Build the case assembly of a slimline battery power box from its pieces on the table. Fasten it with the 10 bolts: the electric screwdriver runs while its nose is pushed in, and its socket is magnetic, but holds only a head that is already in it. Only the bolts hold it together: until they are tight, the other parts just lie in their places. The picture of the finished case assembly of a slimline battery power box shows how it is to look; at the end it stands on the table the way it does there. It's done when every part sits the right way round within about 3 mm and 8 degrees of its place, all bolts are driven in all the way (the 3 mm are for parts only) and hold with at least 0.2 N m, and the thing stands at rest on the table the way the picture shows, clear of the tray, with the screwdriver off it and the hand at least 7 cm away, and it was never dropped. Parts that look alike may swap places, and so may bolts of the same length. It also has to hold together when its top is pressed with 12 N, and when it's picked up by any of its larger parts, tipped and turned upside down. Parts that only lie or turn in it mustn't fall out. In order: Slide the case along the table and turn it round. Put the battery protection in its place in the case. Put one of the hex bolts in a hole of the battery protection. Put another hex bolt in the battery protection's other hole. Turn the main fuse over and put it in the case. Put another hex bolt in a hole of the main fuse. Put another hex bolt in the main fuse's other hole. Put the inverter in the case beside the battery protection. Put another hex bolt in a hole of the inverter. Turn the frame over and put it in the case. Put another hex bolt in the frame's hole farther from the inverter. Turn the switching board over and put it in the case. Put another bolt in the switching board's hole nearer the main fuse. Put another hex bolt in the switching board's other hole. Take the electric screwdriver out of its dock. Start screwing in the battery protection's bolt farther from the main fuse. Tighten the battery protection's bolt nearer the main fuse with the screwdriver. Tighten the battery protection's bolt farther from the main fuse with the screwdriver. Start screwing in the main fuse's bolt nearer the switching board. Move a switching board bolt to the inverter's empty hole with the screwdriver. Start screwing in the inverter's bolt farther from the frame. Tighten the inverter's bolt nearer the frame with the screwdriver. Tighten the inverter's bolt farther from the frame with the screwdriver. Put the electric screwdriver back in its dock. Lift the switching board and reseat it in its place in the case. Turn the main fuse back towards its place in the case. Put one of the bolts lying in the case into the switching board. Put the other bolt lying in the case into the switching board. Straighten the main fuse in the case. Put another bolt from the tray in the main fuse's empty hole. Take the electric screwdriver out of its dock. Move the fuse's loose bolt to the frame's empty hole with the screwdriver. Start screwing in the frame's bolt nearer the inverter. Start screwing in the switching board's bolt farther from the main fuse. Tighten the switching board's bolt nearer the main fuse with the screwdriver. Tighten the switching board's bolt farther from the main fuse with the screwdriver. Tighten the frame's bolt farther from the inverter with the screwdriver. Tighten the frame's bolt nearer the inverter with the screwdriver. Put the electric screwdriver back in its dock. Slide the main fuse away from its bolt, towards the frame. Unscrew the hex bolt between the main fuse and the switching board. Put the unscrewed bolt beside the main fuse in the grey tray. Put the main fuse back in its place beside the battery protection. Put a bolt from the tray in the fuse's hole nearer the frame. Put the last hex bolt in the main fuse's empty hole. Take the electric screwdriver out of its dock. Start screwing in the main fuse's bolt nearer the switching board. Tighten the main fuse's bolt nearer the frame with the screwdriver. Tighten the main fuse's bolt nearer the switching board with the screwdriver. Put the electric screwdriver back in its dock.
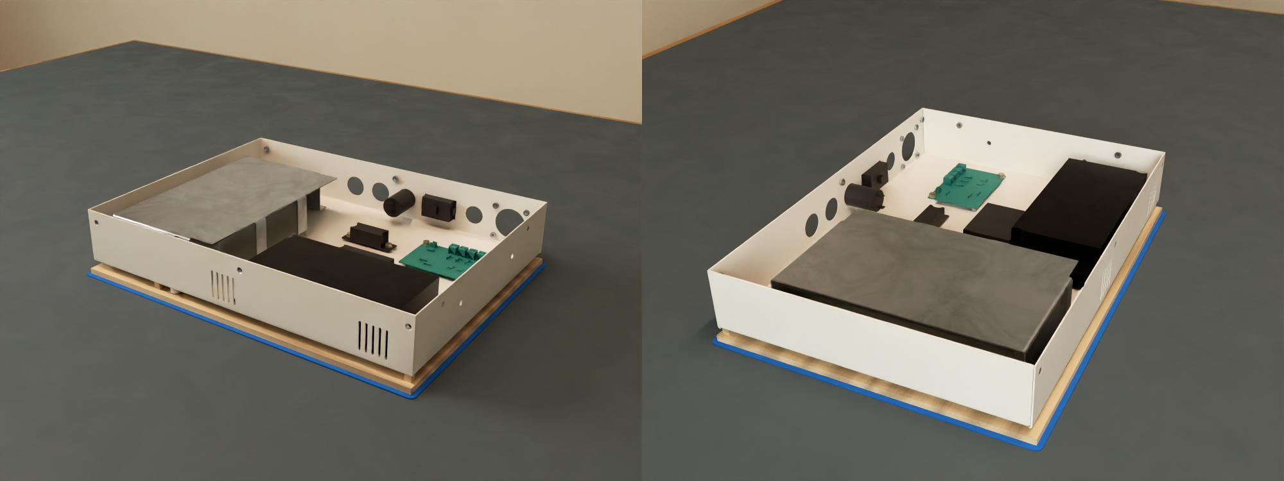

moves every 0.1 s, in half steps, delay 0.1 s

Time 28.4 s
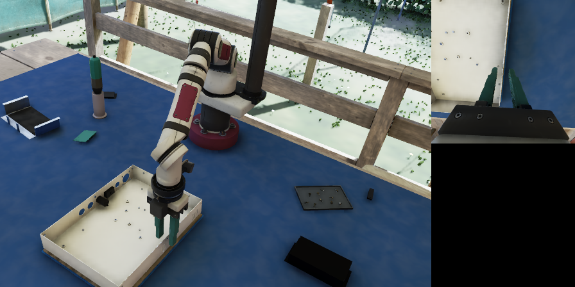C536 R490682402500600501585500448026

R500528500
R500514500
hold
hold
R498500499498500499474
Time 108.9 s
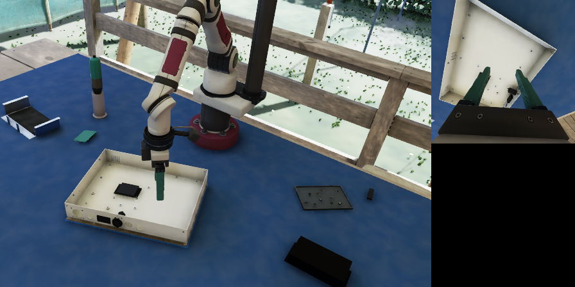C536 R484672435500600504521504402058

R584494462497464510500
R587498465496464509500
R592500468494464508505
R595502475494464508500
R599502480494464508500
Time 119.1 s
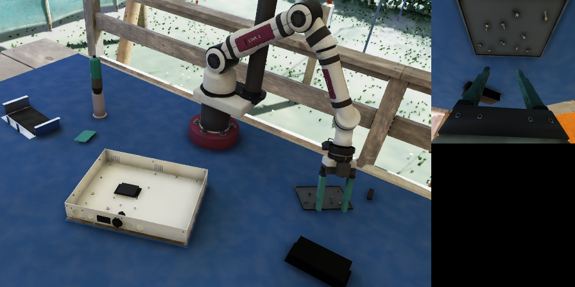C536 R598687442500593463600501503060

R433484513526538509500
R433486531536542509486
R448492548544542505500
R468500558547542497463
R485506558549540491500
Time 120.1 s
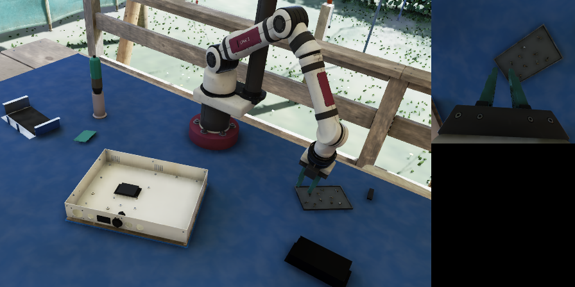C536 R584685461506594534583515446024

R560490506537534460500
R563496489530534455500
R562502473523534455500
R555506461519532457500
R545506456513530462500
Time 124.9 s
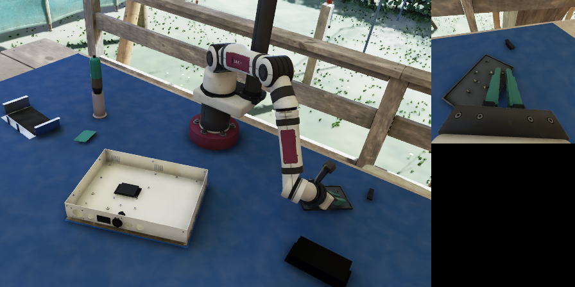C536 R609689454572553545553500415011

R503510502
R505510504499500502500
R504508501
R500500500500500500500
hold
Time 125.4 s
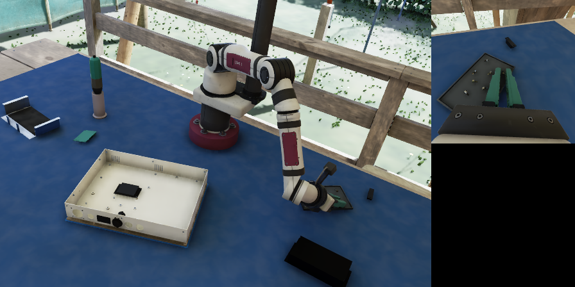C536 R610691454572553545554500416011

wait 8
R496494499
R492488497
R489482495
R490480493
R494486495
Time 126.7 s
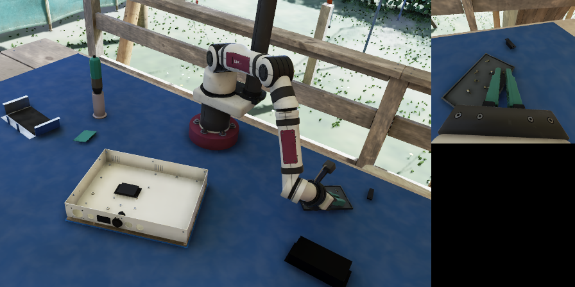C536 R608688454572553545553500415011

hold
hold
hold
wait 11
R493496513498494506500
R484492528495486516505
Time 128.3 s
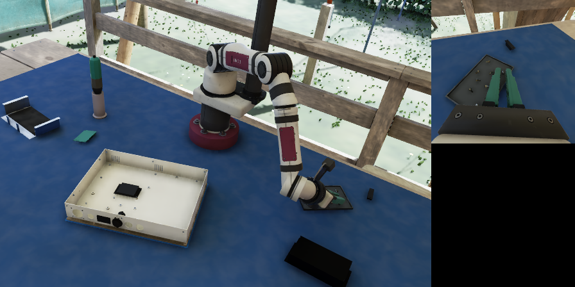C536 R607687453571554545554500416011

R471490540492476529500
R456488547487468538519
R445492539481464543500
R438496527474464546528
R440500511469464542500
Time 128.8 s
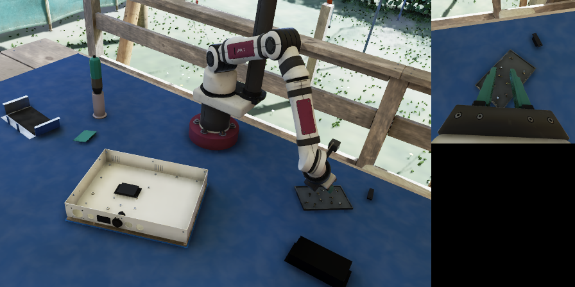C536 R596684463539577550572509431037

R444504496465464539515
R451504482460462535500
R461502469456462530500
R473496458455462524500
R486488451453460520500
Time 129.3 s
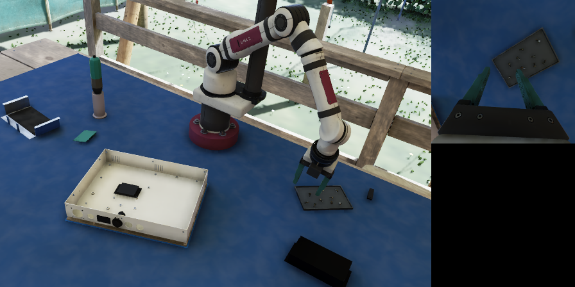C536 R584685459499597524588512454059

R504486446452460515500
R521488444453460510500
R539494449452458505500
R558500458455456497500
R566508474466460493500
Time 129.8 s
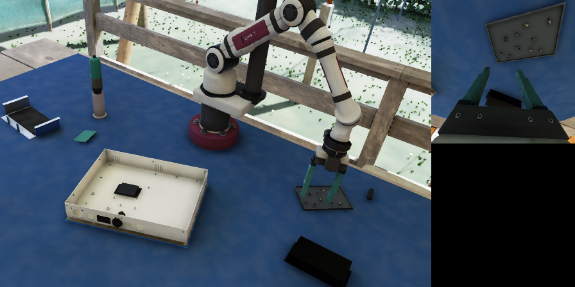C536 R589682446490597479599507485059

R566516491475464490500
R547520500484474491500
R525522503492486494500
R510516503498494496500
hold
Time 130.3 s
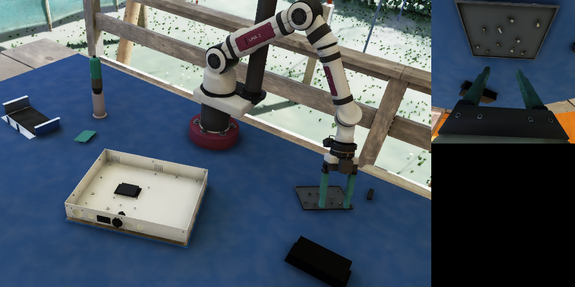C536 R601687444502593463600500508059

R500502500
hold
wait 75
R500486500499498502500
R499466502499496504500
R493468510501482513500
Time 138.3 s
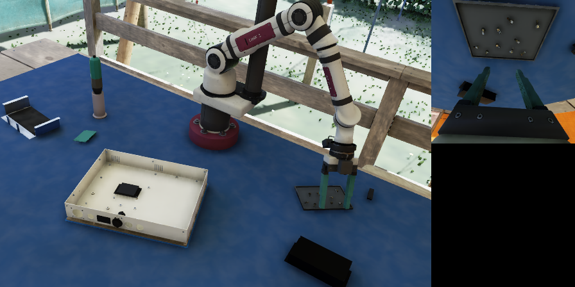C536 R601686444503593463600500509059

R488484521500466524486
R486498527499456532500
R484506528500452534464
R483510527499452536500
R482510524500452537500
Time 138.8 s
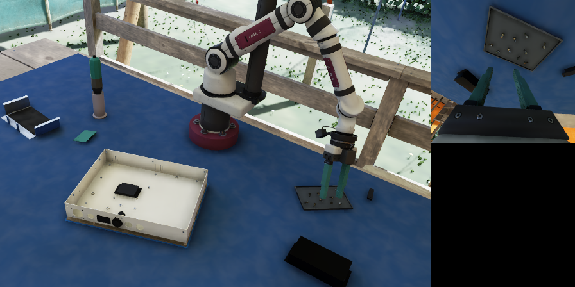C536 R598682450494592462590521539040

R484508523500450537500
R484508523501452536500
R483506520503452537500
R484504518502452538500
R485502517500452537500
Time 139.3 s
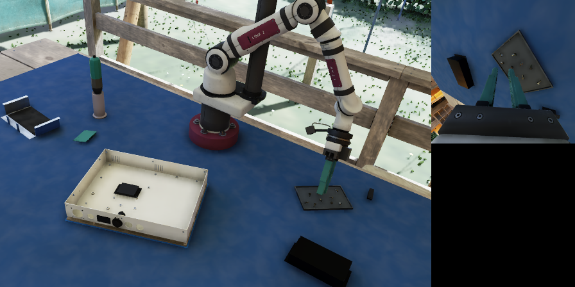C536 R593685456482588456551546573023

R488500513502452538500
R489498512502454538500
R489496512502454538500
R491496513501454540500
R492494511501454540500
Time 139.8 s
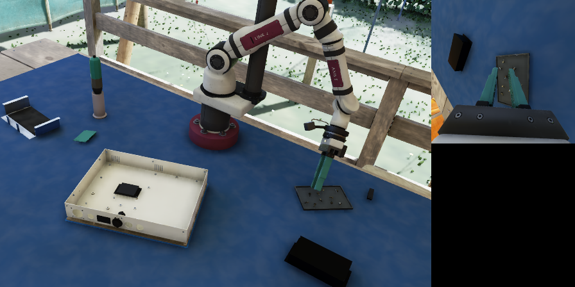C536 R590684459473581447496554584023

R494492508501456540500
R495492506502456541500
R497490508501456543500
R499488509499456542500
R501486508499456542500
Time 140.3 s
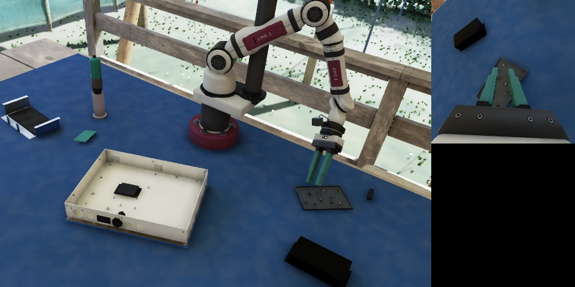C536 R589682462469570435443541571023

R501486508500458544500
R504488508498460543500
R507494507498460543500
R505512506499468536500
R504530505498478526500
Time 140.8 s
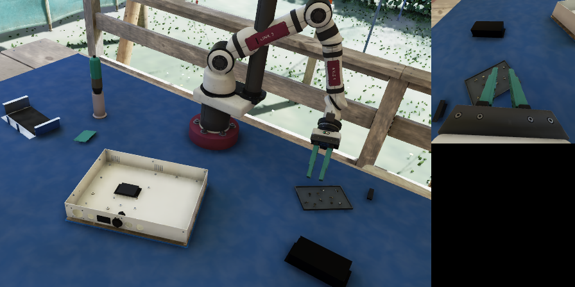C536 R590679464472557423409510540023

R502536504498488513500
R500530503
R500518500
R500508500
hold
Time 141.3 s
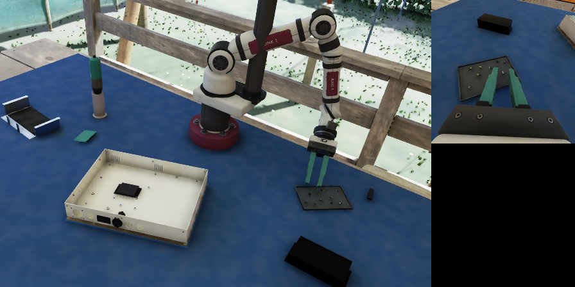C536 R590686465474552419405499530023

hold
hold
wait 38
R500500500500498500490
R498504496
R496506495
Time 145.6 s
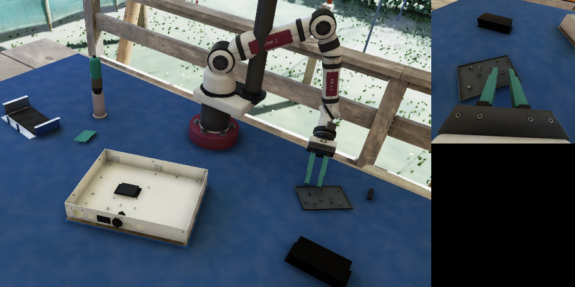C536 R590686465475553419404499530016

R496508495
R498510496
R499510494
R499510494
R499510494
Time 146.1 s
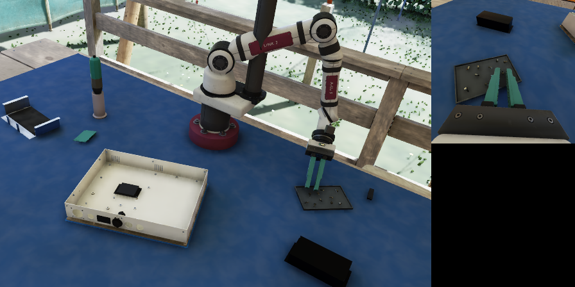C536 R589689463474553419404499530013

R497510493
R498510496
R500508497
R500504497
R498504499
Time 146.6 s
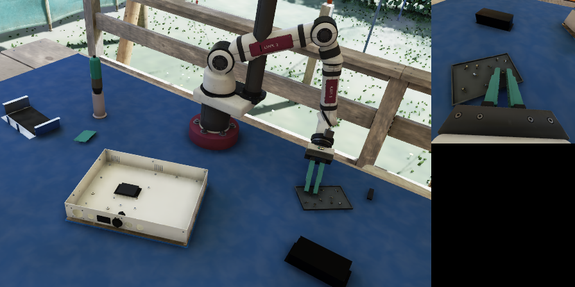C536 R589691462474553419404499530013

R498504499
R500500500
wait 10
R498498499500500500486
hold
hold
hold
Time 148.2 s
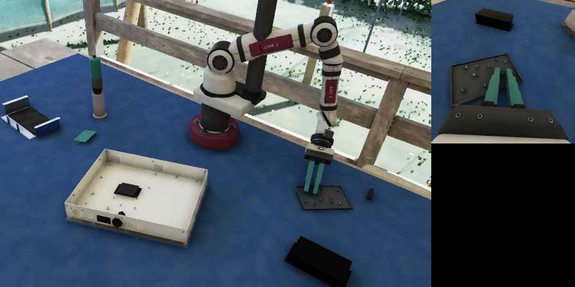C536 R589691462475553419404499530011

hold
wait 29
R500498500
R500484497500502500500
R496470495500504497500
R482466484498516489500
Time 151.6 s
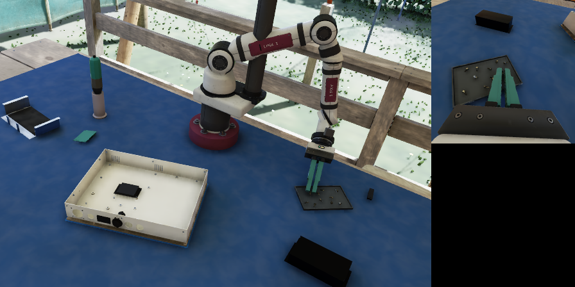C536 R589689461474553419405500530006

R466466473496532482500
R451468465493544475500
R444470462490550470500
R441472462488554469500
R441472462488554469500
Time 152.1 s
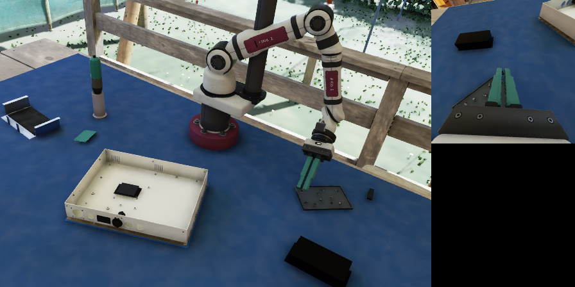C536 R577680453459556428423521560006

R440472464488554469500
R439472468487556471500
R438474473486556472500
R439480475484554474500
R439486478482554474500
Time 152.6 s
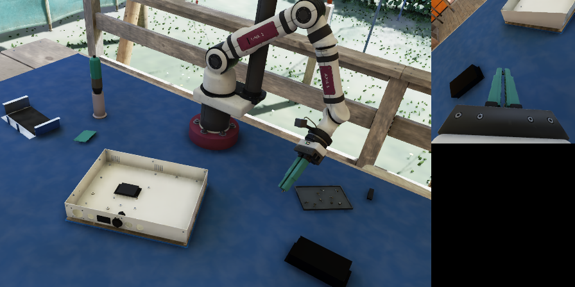C536 R561673444444564447472546584006

R441490479482554474500
R443494480480554476500
R443498480479556478500
R444500482480556480500
R443500483480556480500
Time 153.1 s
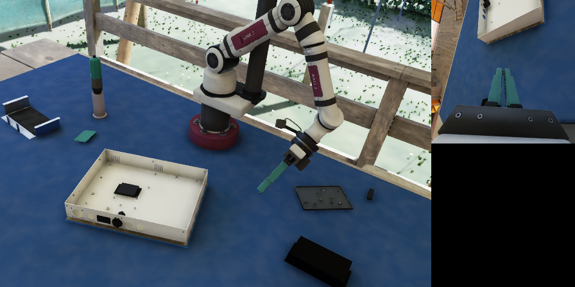C536 R544672439437570466527561575006

R443500486477556481500
R443498486476554482500
R442500488477554484500
R441500492477556484500
R440500494478558486500
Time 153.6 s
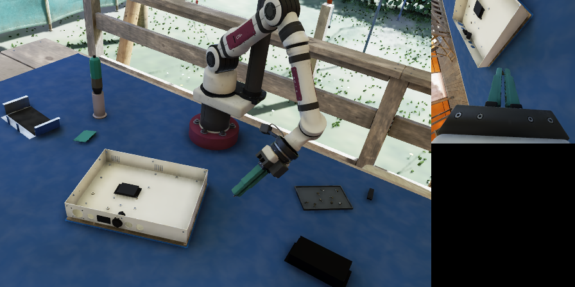C536 R529672435437576484569563535006

R443500493477556488500
R443498493477556488500
R445496494477556488500
R445496494477558491500
R444496496477558491500
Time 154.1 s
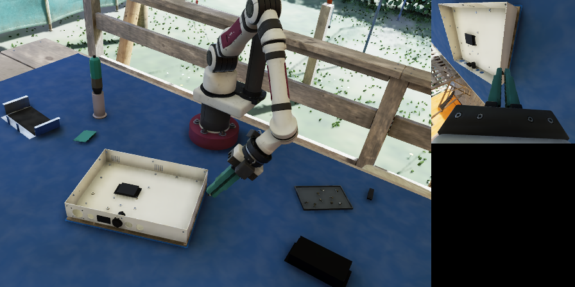C536 R513671433444583500581555480006

R444496499476556492500
R444498499478556494500
R444500499478558494500
R444504502478558494500
R443510503476558495500
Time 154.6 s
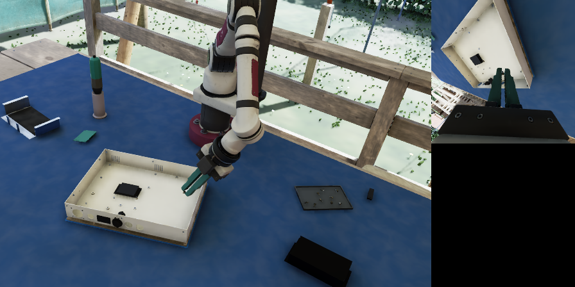C536 R498671433454588510559539430006

R443514503478558496500
R442518505478558496500
R444520506478558496500
R443520508477558498500
R441520509478558499500
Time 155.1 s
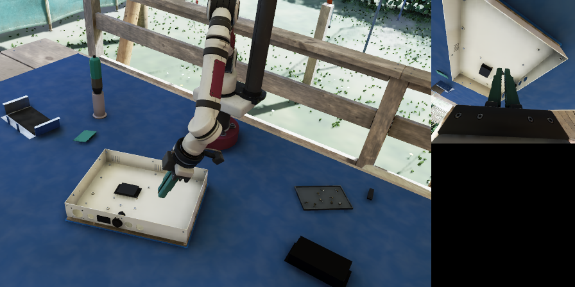C536 R482676434465593514513520403006

R440518511481558499500
R441516509481556499500
R449516510483548500500
R459516509486538502500
R475520507492524501500
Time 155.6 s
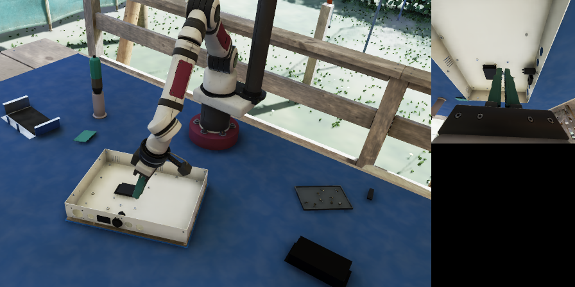C536 R467681437473595514464503407006

R490522503496512499500
R497514500497504500500
hold
R500500500
hold
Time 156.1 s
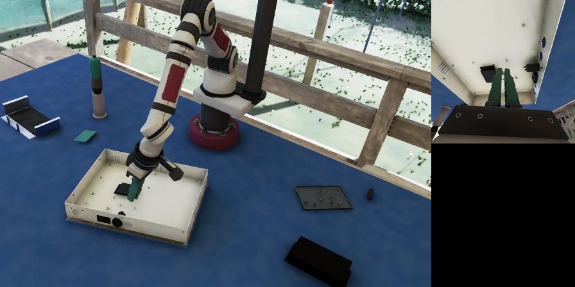C536 R464684438474596512456500410006

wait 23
R503502507498500503500
R505504511495500504500
R505502514492500504500
R505502516492500504500
R507504517492500504500
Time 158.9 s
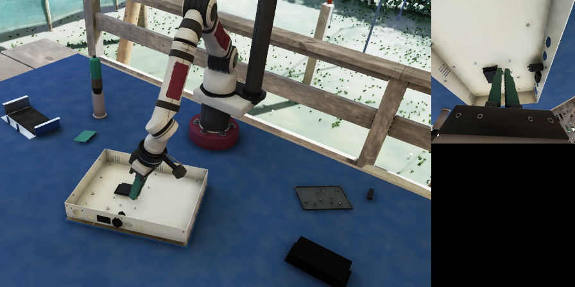C536 R465685440471595508456494410006

R507504515492500504500
R506510512493500503500
R506514509
hold
hold
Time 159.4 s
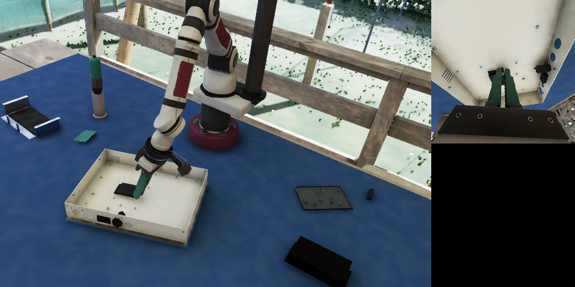C536 R467687443469595503456489411006

hold
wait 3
R500500500499500502500
hold
R500502500
R500506500
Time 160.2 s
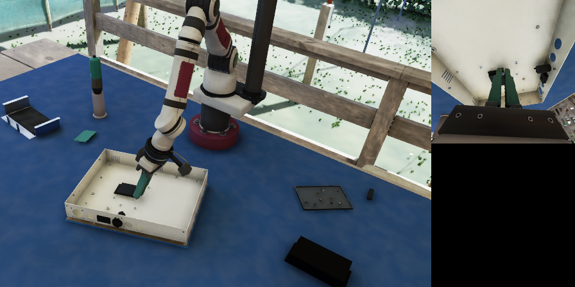C536 R467687443469595502456488411006

R500506500
R500504500
R500504500
R502504501
R502506501
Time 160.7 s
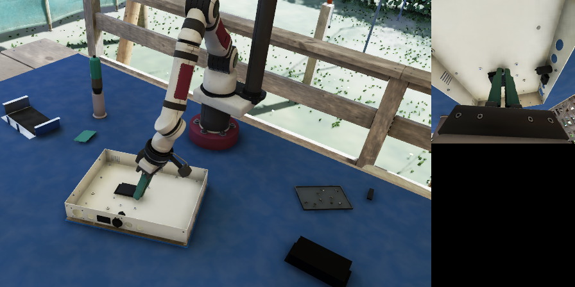C536 R467688443468595502456488411006

R499508502
R500500500
hold
hold
hold
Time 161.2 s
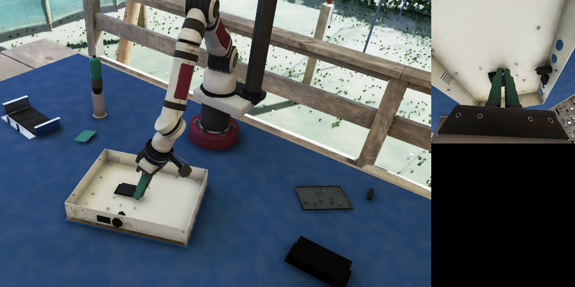C536 R467688443469595502456488411006

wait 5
R499500502
R500498503
hold
hold
hold
R500504500
R500506500
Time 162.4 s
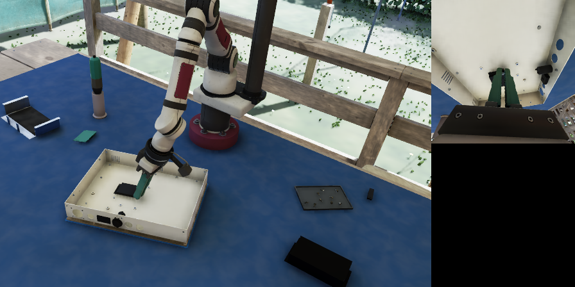C536 R467688444469595502456488411006

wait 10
R500506500
hold
hold
hold
hold
hold
hold
R500504500
R498502499
R498498499
